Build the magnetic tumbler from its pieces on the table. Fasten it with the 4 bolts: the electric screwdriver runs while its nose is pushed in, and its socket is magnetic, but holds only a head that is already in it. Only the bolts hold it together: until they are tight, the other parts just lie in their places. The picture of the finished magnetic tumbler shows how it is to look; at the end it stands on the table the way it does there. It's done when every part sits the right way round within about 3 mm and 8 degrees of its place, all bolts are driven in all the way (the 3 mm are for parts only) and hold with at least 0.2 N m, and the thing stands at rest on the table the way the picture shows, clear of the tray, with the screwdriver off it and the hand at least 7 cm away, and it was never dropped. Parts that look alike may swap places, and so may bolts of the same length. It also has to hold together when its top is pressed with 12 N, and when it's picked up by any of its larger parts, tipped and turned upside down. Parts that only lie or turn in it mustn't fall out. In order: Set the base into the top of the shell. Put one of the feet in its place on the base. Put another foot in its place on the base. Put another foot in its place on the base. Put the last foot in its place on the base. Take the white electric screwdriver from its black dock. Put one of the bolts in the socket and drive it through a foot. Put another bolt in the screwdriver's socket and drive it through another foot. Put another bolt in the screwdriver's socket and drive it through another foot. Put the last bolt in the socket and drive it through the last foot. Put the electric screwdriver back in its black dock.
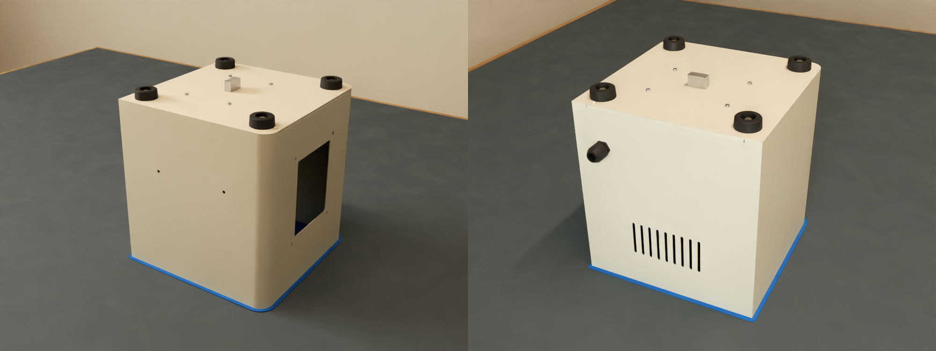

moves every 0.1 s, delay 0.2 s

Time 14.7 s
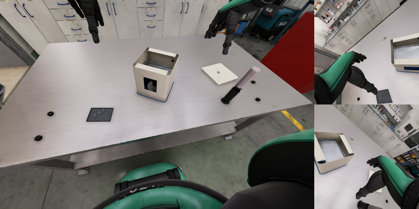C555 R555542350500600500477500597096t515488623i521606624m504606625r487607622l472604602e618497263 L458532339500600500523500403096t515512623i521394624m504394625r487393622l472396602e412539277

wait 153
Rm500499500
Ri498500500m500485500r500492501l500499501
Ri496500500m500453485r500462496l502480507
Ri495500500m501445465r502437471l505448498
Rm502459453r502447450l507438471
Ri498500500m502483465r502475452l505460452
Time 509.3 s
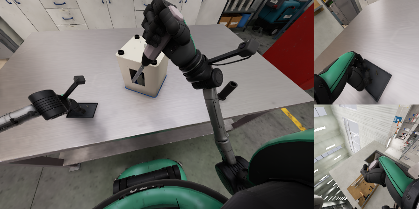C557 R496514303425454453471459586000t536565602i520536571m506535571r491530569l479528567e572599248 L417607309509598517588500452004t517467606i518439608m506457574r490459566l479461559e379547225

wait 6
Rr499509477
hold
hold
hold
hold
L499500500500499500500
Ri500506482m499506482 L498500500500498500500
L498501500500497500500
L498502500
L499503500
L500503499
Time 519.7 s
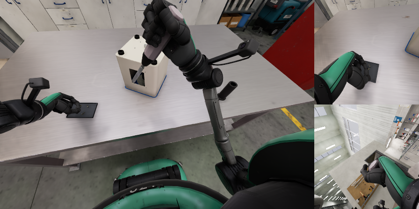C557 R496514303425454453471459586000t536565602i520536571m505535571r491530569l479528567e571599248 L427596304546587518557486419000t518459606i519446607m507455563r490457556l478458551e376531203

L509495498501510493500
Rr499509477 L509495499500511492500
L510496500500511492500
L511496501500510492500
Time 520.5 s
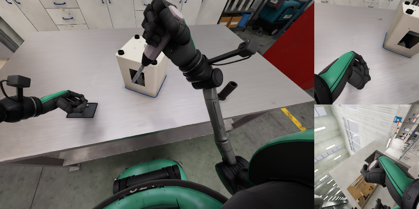C557 R496514303425454453471459586000t536565602i520536571m505535571r491530569l479528567e572599248 L436592304568573500525477406000t518459606i519446607m507455563r490457556l478458551e376532205

L511497503499511492500
L511498503498510492500i500504498
L511497504498510493500
L511496505498511493500
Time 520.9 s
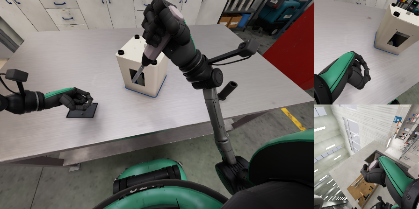C557 R496514303425454453471459586000t536565602i520536571m506535571r491530569l479528567e572599248 L441591305575565488507474404000t518459606i519446607m507455563r490457556l478458551e376536210

L510497506497511493500t501496498
L510498507497510493500
L511497507497510493500e505512522
L511497507496510493500
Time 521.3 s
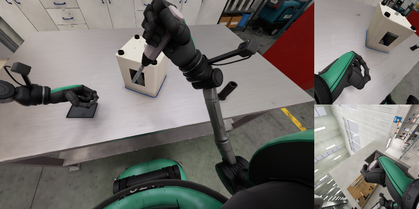C557 R496514303425454453471459586000t536565602i520536571m506535571r491530569l479528567e572599248 L446589307578556473489470405000t518459606i519447607m507455563r490457556l478458551e377543218

L510498508496510494500
L510500508496510494500
L510499508496510494500
R498500500 L510498508495510494500
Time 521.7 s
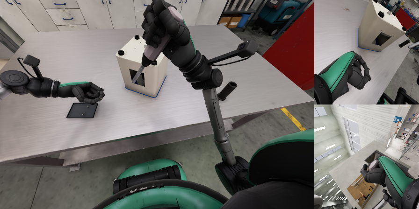C557 R496514304425454453471459586000t536565602i520536571m506535571r491530569l479528567e571599248 L450588310578546458472467410000t518459606i519447607m507455563r490457556l478458551e381549229

R496501502 L510498508495511494500
R492504504 L510499509495511494500
R488507506 L510499510495510495500
R485510508r498509477e497501507 L510499510495510495500
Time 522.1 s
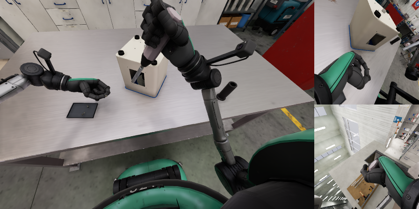C557 R494515304425454453471459586000t536565602i520536571m506535571r491530569l479528567e570599248 L454587313574536443455464418000t518459606i519447607m507455563r490457556l478458551e386554241

R481512509e499500509 L509500510494510495500
R479515509e498499509 L509500510494510496500t500496498
R480516508e497499507 L510499510495510496500
R482517507e499500506 L510499509494510496500
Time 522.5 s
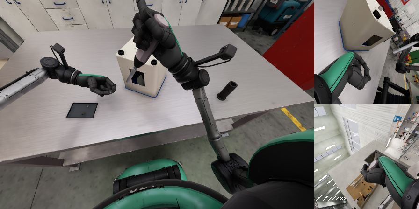C557 R486521308425454453471459586000t536565602i520536571m506535571r491530569l479528567e567599251 L458587317566523428438462431000t518459606i519447607m507455563r490457556l478458551e395557253

R486514505m499507483e500500505 L510499508494510496500
R490510503 L509499507495509497500
R494506501e501499502 L506500503496506498500
R497503500e505499503 L503500500498504499500
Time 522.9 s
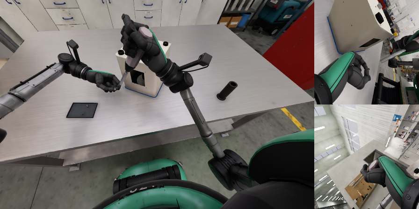C557 R480527311425454453471459586000t536565602i520536571m505535571r491530569l479528567e566599252 L462586320556513418427461444000t518459606i519447607m507455563r490457556l478458551e406558264

R498501499e507498504 L502500499
R499501499
hold
L500500499
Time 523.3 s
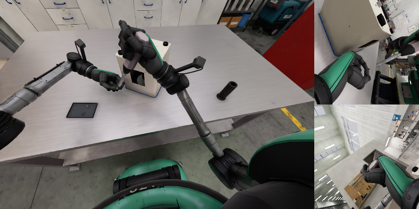C557 R479528311425454453471459586000t536565602i520536571m505535571r491530569l479528567e567599253 L463586321553511416425460447000t518459606i519447607m507455563r490457556l478458551e409558267

hold
hold
hold
hold
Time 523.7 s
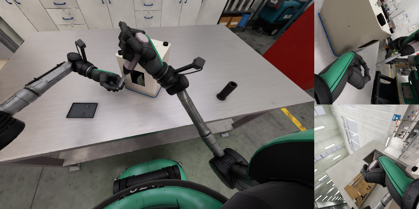C557 R479529311425454453471459586000t536565602i520536571m506535571r491530569l479528567e567599253 L463586321553511416425460447000t518459606i519447607m507455563r490457556l478458551e409558267

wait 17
Rr499509477
Rm500507482
hold
Rl497512477
hold
hold
Rl498512477
L501499499501497500500
L501498499502495499500
L501498499504492499500
L500497499506490499500
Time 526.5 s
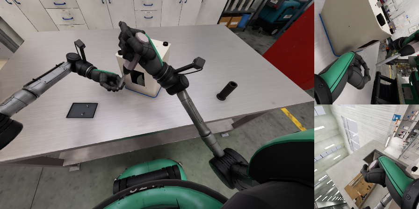C557 R479529311425454453471459586000t536565602i520536571m506535571r491530569l479528567e567599253 L463586321557513419427462443000t518459606i519447607m507455563r490457556l478458551e407558265

Rl498512477 L500497498506489499500
L501497499506489499500e480500480
L501497499506489499500
L501497499506489499500
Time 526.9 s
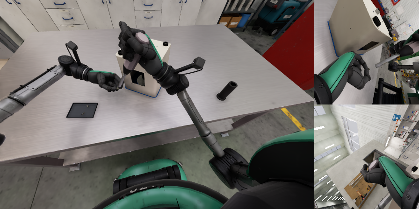C557 R479529311425454453471459586000t536565602i520536571m506535571r491530569l479528567e567599253 L464585321568518429436468430000t518459606i519447607m507455563r490457556l478458551e399559256

L500497498506489499500
Ri501506481m499507483 L500497498506489499500
L501497498506489499500
Rl499512477 L501498498505489499500
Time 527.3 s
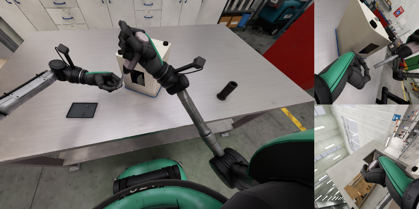C557 R479528311425454453471459586000t536565602i520536571m506535571r491530569l479528567e568599253 L465584321579523443448476418000t518459606i519447607m507455563r490457556l478458551e393559247

L501497498505489499500
L501497498506489499500
Rr498509478 L501497498506489498500
Rl498512477 L501498498506490498500
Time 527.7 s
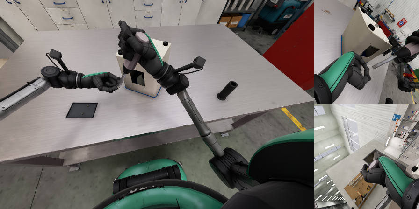C557 R479528311425454453471459586000t536565602i520536571m505535571r491530569l479528567e568599253 L466583321587527458462483409000t518459606i519447607m507455563r490457556l478458551e388560239

L501498498504492499500t500496498
L501498499503495500500
hold
hold
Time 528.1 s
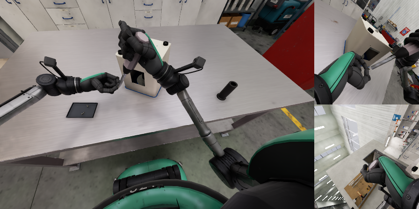C557 R479528311425454453471459586000t536565602i520536571m505535571r491530569l479528567e568599253 L466583321592528471473490404000t518459606i519447607m507455563r490457556l478458551e386559233

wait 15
Ri500506482m500507483
hold
Rl498512478
hold
hold
hold
hold
hold
hold
hold
Ri501506482
hold
hold
hold
hold
hold
hold
hold
hold
Rr499509477l499513478
Rm499507483
hold
hold
hold
Rl498512478
hold
hold
hold
hold
hold
hold
hold
hold
Rl498512478
hold
hold
hold
hold
hold
hold
Rr498509477
hold
hold
hold
Lt499496497
hold
hold
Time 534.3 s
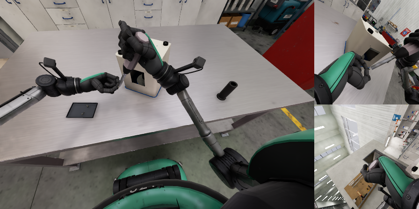C557 R479528311425454453471459586000t536565602i520536571m505535571r491530569l479528567e568599253 L466583321592528471473490404000t518459606i519447607m507455563r490457556l478458551e386560233

Lt500496498
hold
hold
hold
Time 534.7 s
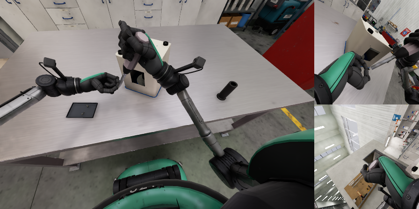C557 R479528311425454453471459586000t536565602i520536571m506535571r491530569l479528567e568599253 L466583321592528471473490404000t517459606i519447607m507455563r490457556l478458551e386560233

hold
Rm500507483
hold
hold
hold
Lt501496498
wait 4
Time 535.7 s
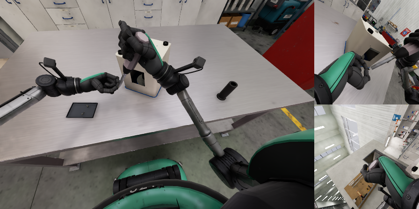C557 R479528311425454453471459586000t536565602i520536571m505535571r491530569l479528567e568599253 L466583321592528471473490404000t517459606i519447607m507455563r490457556l478458551e386560233

hold
hold
hold
hold
Rl499513478
hold
hold
hold
Rl498512478
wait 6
Rm499507482
Rr499509478
hold
hold
Li501503499
hold
hold
Li500503498
Lt501496498
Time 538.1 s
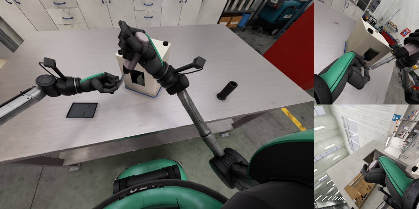C557 R479528311425454453471459586000t536565602i520536571m505535571r491530569l479528567e568599253 L466583321592528471473490404000t517459606i520446608m507455563r490457556l478458551e386560233

hold
L500500499500499499500t502495497i501504497
L501499499499499495500t502494496i501505497
L502498499497499492500
